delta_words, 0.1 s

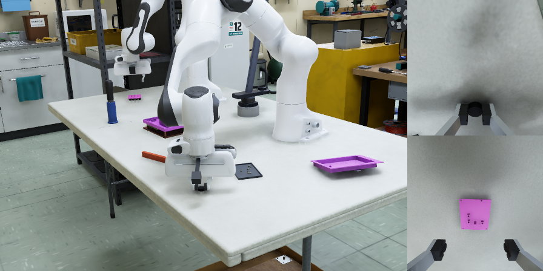R -402 453 2430, 0 100 0, 99 0 15, 80. L -29 539 1197, 0 100 0, -100 0 9, 18. Camera 555, -1 31 95, 100 4 0

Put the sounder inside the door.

R left 1 down 21 away 4 cw 1 L right 0 tipaway 0 close 18
